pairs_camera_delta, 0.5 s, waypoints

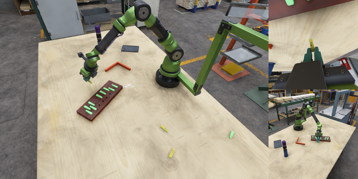R -294 -70 902, -40 42 81, -53 62 -58, 12. Camera 1430, 1 -70 -72

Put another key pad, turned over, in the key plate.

position x=+5 y=-32 z=+31 rotation rx=+19.2 ry=+1.3 rz=+30.4 grip=-2
